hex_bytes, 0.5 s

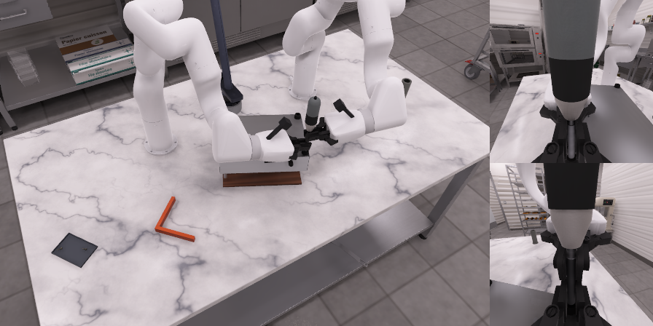R 179 850 828, 95 18 25, 26 1 -97, 10. L 208 810 834, -97 17 -16, -16 -1 99, 10. Camera 1049, 0 75 66, 100 0 0

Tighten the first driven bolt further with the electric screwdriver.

7E88008028398057F7FFA7ED80480483C809813FFF
